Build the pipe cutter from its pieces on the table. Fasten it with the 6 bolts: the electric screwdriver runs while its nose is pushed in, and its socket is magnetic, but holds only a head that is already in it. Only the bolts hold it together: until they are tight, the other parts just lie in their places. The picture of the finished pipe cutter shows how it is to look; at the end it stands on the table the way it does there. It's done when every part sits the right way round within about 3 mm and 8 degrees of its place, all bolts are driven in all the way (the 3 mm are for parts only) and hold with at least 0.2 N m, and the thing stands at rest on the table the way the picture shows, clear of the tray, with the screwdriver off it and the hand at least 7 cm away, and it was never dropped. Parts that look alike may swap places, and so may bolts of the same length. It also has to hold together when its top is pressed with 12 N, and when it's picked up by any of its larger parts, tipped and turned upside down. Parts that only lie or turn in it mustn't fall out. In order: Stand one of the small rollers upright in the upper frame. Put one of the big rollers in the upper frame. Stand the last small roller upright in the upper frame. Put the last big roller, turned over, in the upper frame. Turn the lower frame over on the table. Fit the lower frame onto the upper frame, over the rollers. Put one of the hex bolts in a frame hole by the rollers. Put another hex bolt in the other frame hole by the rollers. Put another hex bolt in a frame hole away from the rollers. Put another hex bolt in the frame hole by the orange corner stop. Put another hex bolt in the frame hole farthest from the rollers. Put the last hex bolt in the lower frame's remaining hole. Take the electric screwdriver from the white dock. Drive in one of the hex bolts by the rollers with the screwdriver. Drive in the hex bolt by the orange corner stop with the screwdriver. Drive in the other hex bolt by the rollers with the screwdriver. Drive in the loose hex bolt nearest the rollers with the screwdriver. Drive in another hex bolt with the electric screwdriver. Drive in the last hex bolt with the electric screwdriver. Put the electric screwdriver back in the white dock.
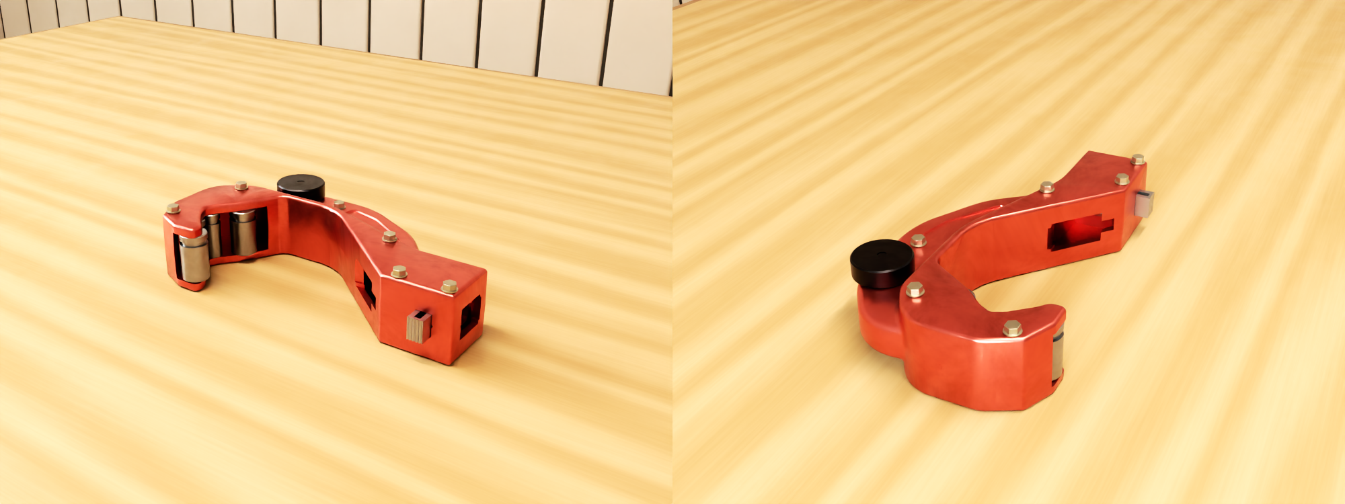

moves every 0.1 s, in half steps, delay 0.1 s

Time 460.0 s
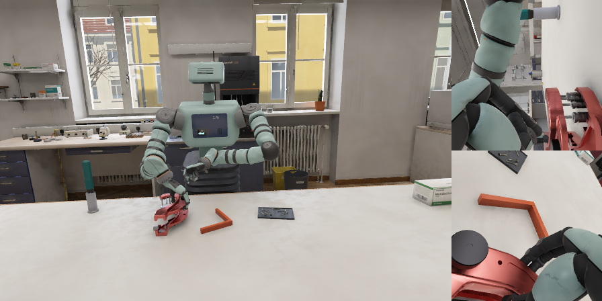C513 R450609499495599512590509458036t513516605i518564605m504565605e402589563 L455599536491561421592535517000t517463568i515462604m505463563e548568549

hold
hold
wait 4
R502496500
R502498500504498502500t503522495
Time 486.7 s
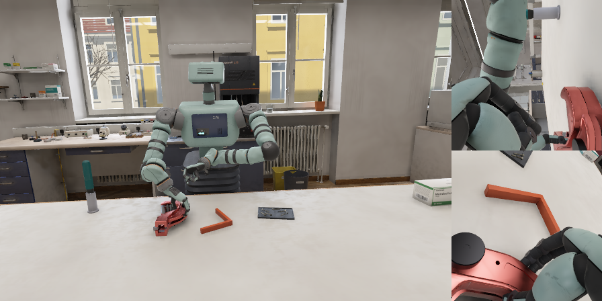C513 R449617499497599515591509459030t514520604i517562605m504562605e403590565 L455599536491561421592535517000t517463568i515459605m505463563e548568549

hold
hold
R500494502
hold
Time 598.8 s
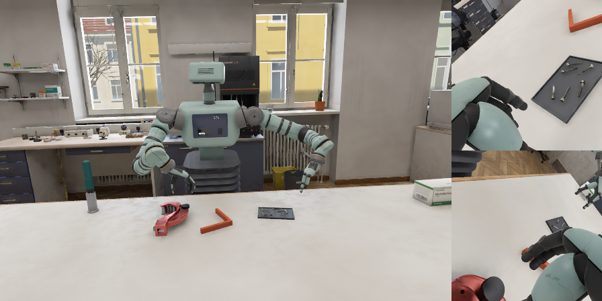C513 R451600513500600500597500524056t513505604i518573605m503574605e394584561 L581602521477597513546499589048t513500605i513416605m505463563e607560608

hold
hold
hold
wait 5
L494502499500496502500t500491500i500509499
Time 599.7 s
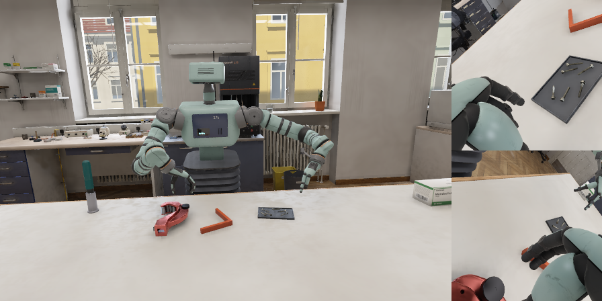C513 R451600513500600500597500524056t513505604i518573605m503574605e394584561 L581602521477597513546499589061t512510603i513411604m505463563e607560608

L483514492501488506500t500487497i500516491
L472528485501478510500t500485490i500516488
L463538480503470512500t500487487i500511488
L459540477504468514500t501489490i501510494
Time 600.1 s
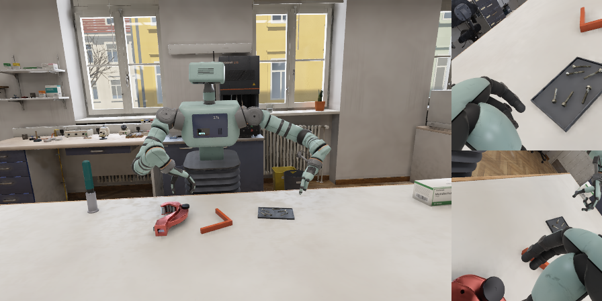C513 R451600513500600500597500524056t513505604i518573605m503574605e394584561 L576607518471595511535500594037t513496598i513429595m505463563e605563607

L459540477504468514500t501489494i501511498
L465532480501472512500t501489498i501511500
L476522487501480508500t501489499i501512500
L487512493500488504500t501491500i501510500
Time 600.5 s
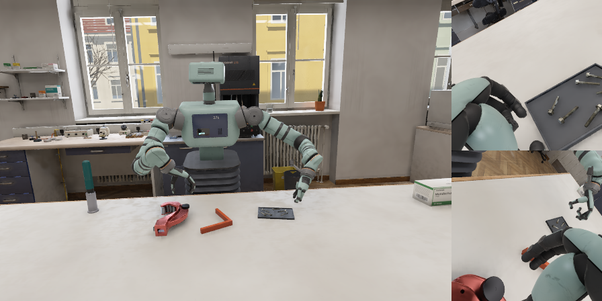C513 R451600513500600500597500524056t513505604i518573605m503574605e394584561 L568616513460591506514500599018t514483591i514441591m505463563e601571606

L494504499i501505500
Lt500496500i500503500
Lt500499500i500501500
Lt500500498i501507497m500500499
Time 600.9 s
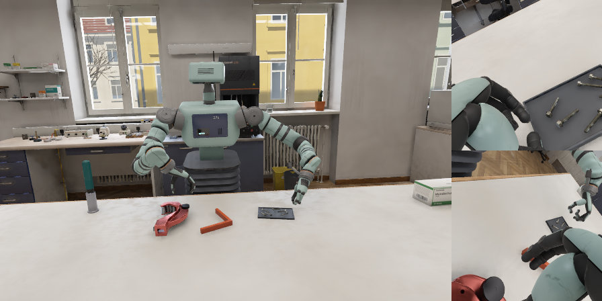C513 R451600513500600500597500524056t513505604i518573605m503574605e394584561 L567617512459591505510500599007t514475591i515448592m505464562e600572605

Lt501492495i503513493m500500497
Lt502485492i504517490
Lt501487494i501510494m500500497
Lt499504504i498490506m500500502
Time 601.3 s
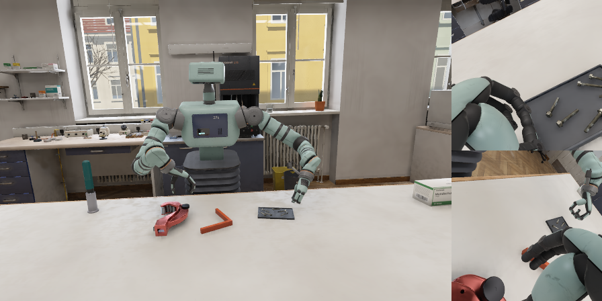C513 R451600513500600500597500524056t513505604i518573605m503574605e394584561 L567617512459591505510500599000t515469587i518459587m505463560e600572605

Lt500503503
Lt500504503
Li499496501
Li499499500
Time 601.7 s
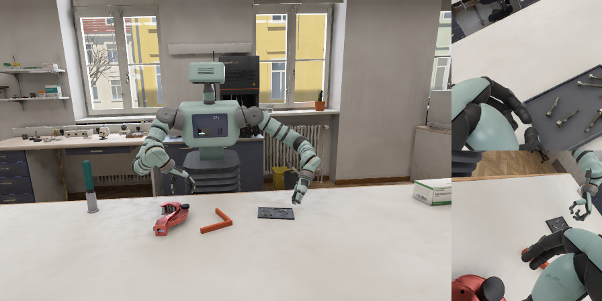C513 R451600513500600500597500524056t513505604i518573605m503574605e394584561 L567617512459591505510500599002t515471590i516450592m505464562e600572605

hold
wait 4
L484502500
L464510498
L451518496
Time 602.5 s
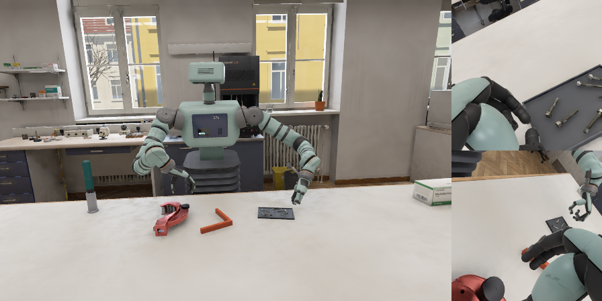C513 R451600513500600500597500524056t513505604i518573605m503574605e394584561 L566617512458591505510500599003t515472590i515450592m505463562e600573605

L449526494
L461526497
L482524500
L494516503
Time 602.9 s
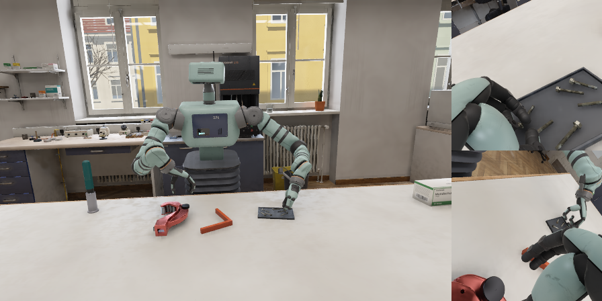C513 R451600513500600500597500524056t513505604i518573605m503574605e394584561 L556623511459591505510500599003t515472590i515450592m505463562e596578603

L498508502
L498504500
hold
hold
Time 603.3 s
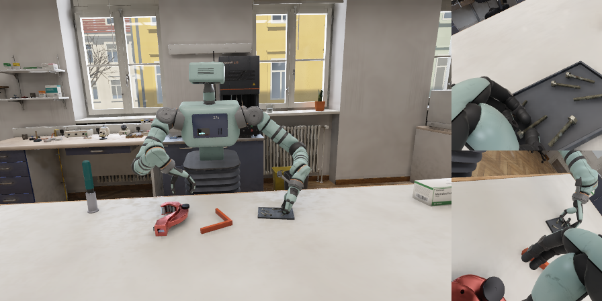C513 R451600513500600500597500524056t513505604i518573605m503574605e394584561 L556626511459591505510500599003t515472590i515450592m505463562e595579602

hold
Lt500497499i500503499
Lt500495498i501505498m500500498
L498496502t500493497i501506497m500500497
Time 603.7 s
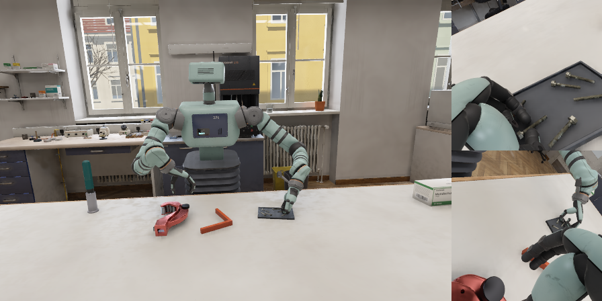C513 R451600513500600500597500524056t513505604i518573605m503574605e394584561 L556626511459591505510500599002t515471590i515450592m505463562e595579602

Lt500497499i500503499
Lt500497499i500503499m500500497
Lt501497499m500500497
Lt501496499i501503499
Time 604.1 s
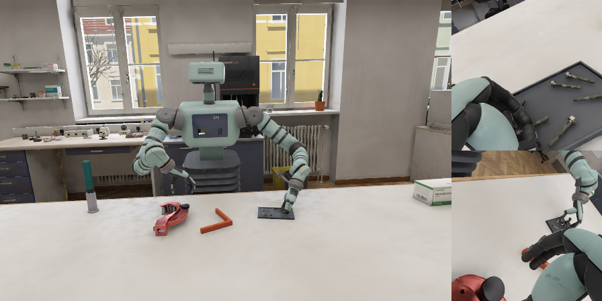C513 R451600513500600500597500524056t513505604i518573605m503574605e394584561 L556626511459591505510500599000t515467589i516454590m505463559e595579602

Li501504499m500500497
Li501504498
Lt500495498m500500498
Li500505498m500500498
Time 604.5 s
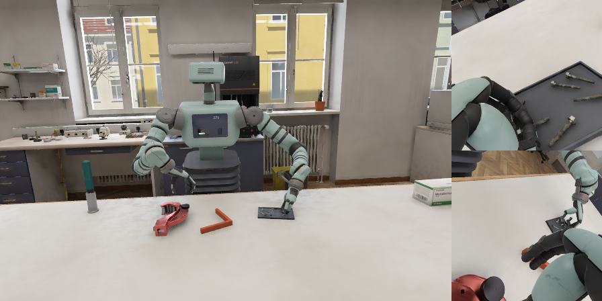C513 R451600513500600500597500524056t513505604i518573605m503574605e394584561 L556626511459591505510500599000t515467589i516455591m505463555e595579602

Lm500499498
hold
hold
Li501504498
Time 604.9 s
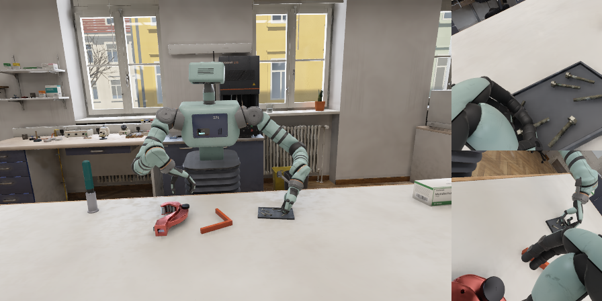C513 R451600513500600500597500524056t513505604i518573605m503574605e394584561 L556626511459591505510500599000t515467590i516455591m505463553e595579602

L498494502t501496498i501503498
L498488500t501497498
L500484500t500498499i500502499
L500480502t500498499m500500501
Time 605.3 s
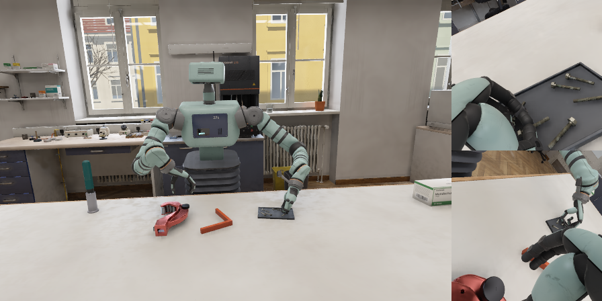C513 R451600513500600500597500524056t513505604i518573605m503574605e394584561 L556625510459591505510500599000t515467590i516455591m505462553e595579602

L498478502i500501499m500500502
L498480502
L498486502
Li500502499m500501502
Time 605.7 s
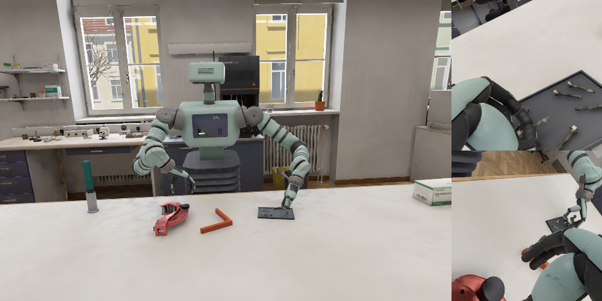C513 R451600513500600500597500524056t513505604i518573605m503574605e394584561 L556622511459591505510500599000t515467590i516455591m505462555e596577602

hold
hold
hold
hold
hold
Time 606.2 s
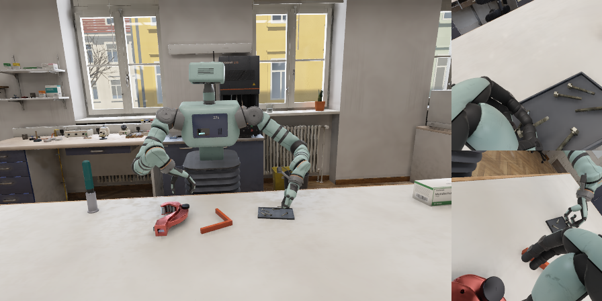C513 R451600513500600500597500524056t513505604i518573605m503574605e394584561 L556621511459591505510500599000t515467590i516454591m506464557e596577602

hold
hold
Lm500500501
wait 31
L498490502
L498472502
L498462502e506490497
L498464502
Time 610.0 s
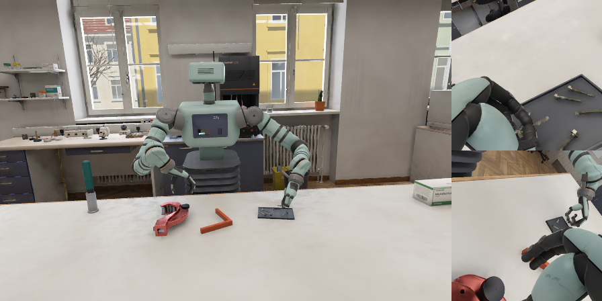C513 R451600513500600500597500524056t513505604i518573605m503574605e394584561 L556619511459591505510500599000t515467590i516454591m506464557e597576602

L498472502
hold
hold
hold
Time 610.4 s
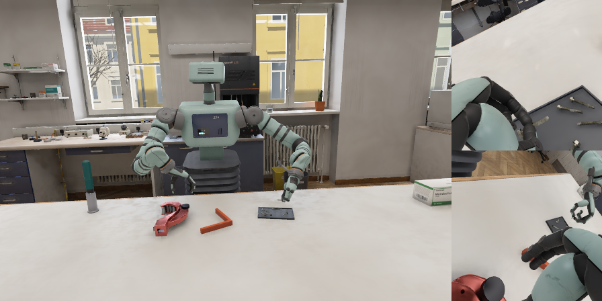C513 R451600513500600500597500524056t513505604i518573605m503574605e394584561 L555614511459591505510500599000t515467590i516454591m506464557e598574602

hold
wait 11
R491494505500506500500
R481490508500516500500
R469486512500526500500
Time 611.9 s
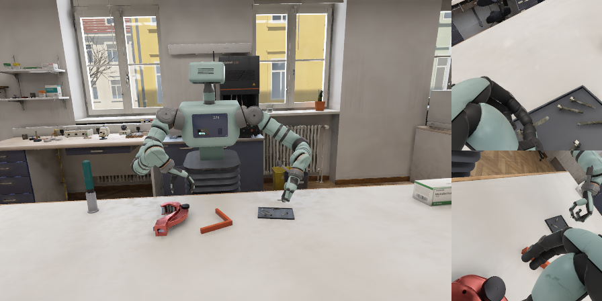C513 R450599514500600500598500521056t513505604i518573605m503574605e393584562 L556614511459591505510500599000t515467590i516454591m506464557e598574602

R463484512500534500500e471512530
R459482513500538500500
R459482515500538500500 Lt501498499
R459484515500536500500
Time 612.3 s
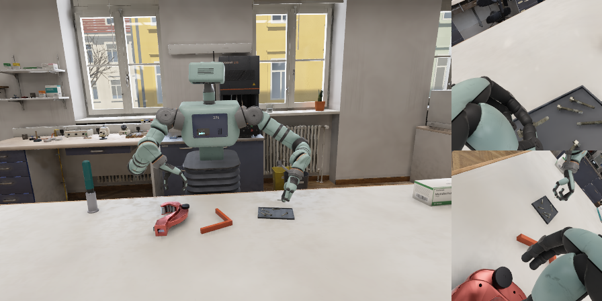C513 R442596516500600500600500495056t513505604i518573605m503574605e386586568 L555614511459591505510500599000t515467590i516454591m506464557e599574602

R459484513500536500500e474506531
R461482511500538500500
R465480512500538500500
R465482514500536500500
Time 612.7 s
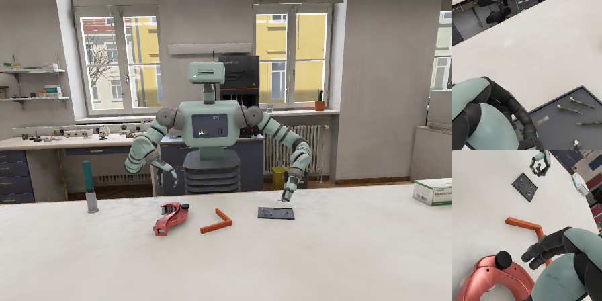C513 R433593519500600499594500466056t513505604i518573605m503574605e379588576 L555614511459591505510500599000t515467590i516455591m506464557e599574602

R463484514502536500500e479500529
R461482515502536500500
R461480515500538502500
R462480517500538502500
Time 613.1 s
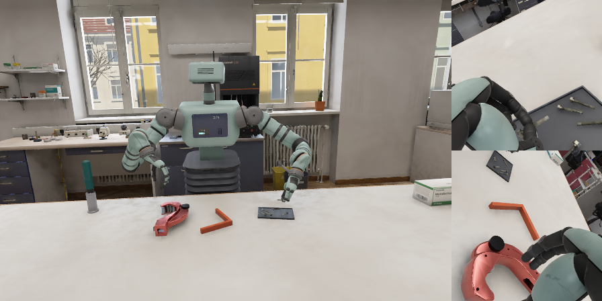C513 R425589521500600500581500442056t513505604i518573605m503574605e374587582 L555614511459591505510500599000t515467590i516455591m506464557e598574602

R462480517500536500500e479494527
R463482514500536500500
R461484515500538500500
R463484514500536500500
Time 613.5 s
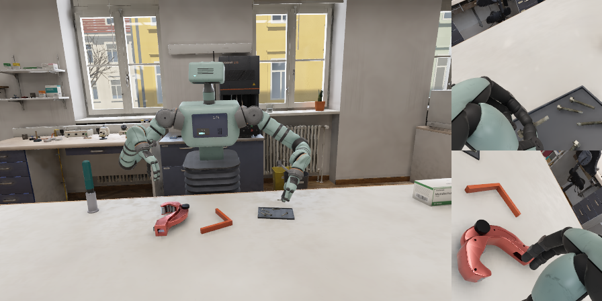C513 R417585524500600500561500421056t513505604i518573605m503574605e368585589 L555614511459591505510500599000t515467590i516455591m506464557e598574602

R465484512500534500500
R471486510500526500500e485490512
R479488507500518500500
R488492503500510500500
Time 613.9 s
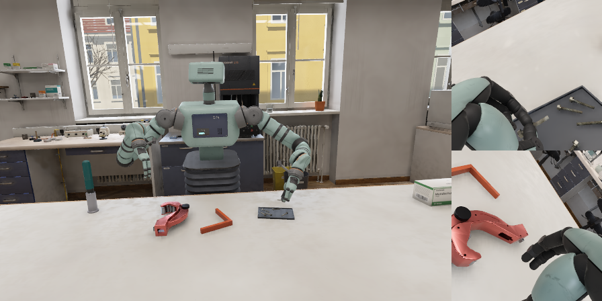C513 R410583526500600500542500409056t513505604i518573605m503574605e363582594 L555614511459591505510500599000t515467590i516455591m506464557e598574602

hold
hold
hold
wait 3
B500497500
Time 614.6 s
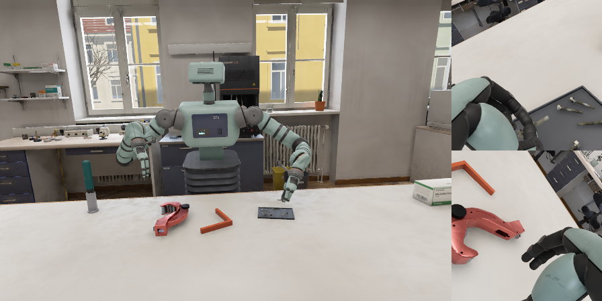C513 R409582526500600500539500408056t513505604i518573605m503574605e362582594 L555614511459591505510500599000t515467590i516455591m506464557e598574602

B501487500
B502472501
B502458502
B502449502
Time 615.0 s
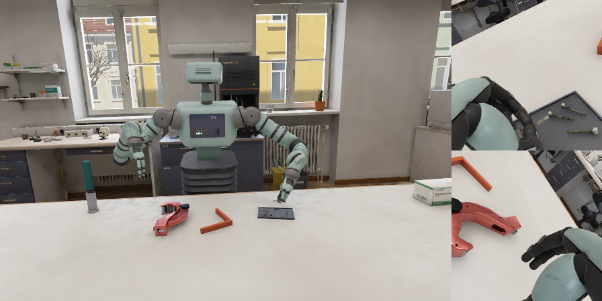C513 R403582525499600499539500408056t513505604i518573605m503574605e356582593 L549614510458591504510500599000t515467590i516455591m506464557e592574601

B503445501
B503446501
R506496501500500502500 B503452502
B502463501
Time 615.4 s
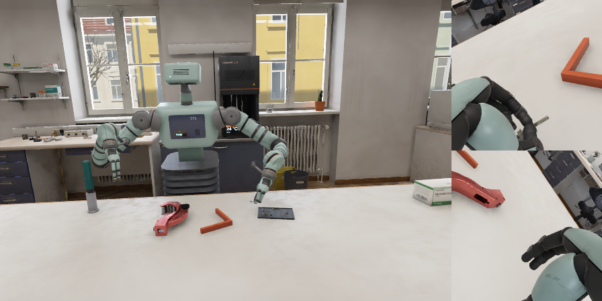C513 R377583523500600500540500408056t513505604i518573605m503574605e333582591 L524614508459591504510500600000t515467590i516455591m506464557e570574600

B501478500
hold
hold
hold
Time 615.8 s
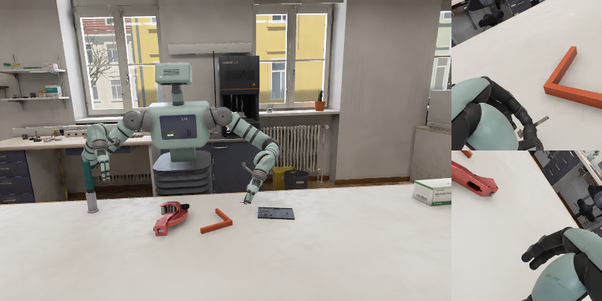C513 R370583522500600500540500408056t513505604i518573605m503574605e322581589 L516614507459591504510500600000t515467590i516455591m506464557e559574599

hold
hold
L494494501500500500500
hold
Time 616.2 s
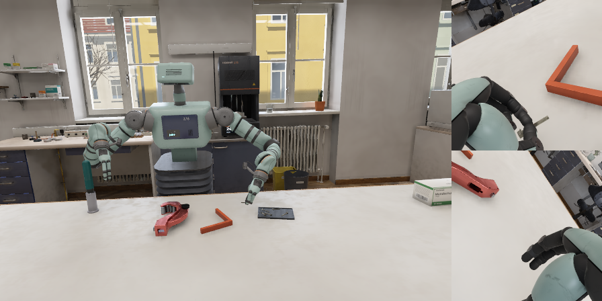C513 R370582522499600500540500408056t513505604i518573605m503574605e323581589 L517614507459591504510500600000t515467590i516455591m506464557e559574599

hold
hold
hold
hold
